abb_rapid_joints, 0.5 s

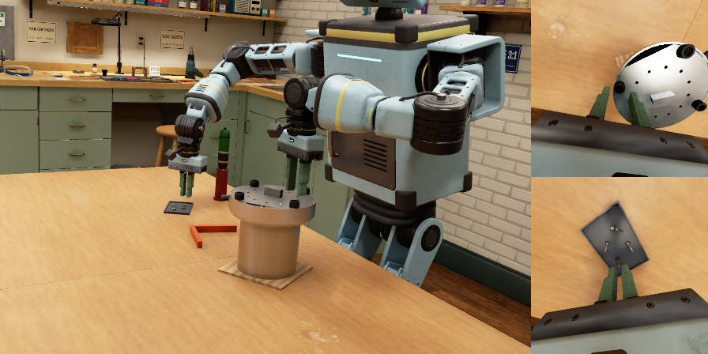R joints 92 74 -124 99 -101 50 -9, 345 -476 45, 0 0 -100, 63 -77 0, 10. L joints 86 40 -82 119 -101 94 -102, 375 151 232, 0 0 -100, 0 -100 0, 34. Torso joints 506. Base. Camera 1149 1226 572, -53 -82 -24, -85 52 8
T_ROB_R: MoveAbsJ [92.4,73.8,-123.8,99.0,-100.8,49.9,-9.0], vmax, fine, tool0;
T_ROB_R: g_MoveTo 10.0;
T_ROB_L: MoveAbsJ [85.7,39.9,-82.1,118.7,-100.7,94.1,-102.3], vmax, fine, tool0;
T_ROB_L: g_MoveTo 33.7;
Set_torso [506.4];
Set_base [0.0,0.0,0.0];

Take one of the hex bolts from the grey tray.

T_ROB_R: MoveAbsJ [90.6,72.5,-124.0,97.6,-101.2,47.8,-8.6], vmax, fine, tool0;
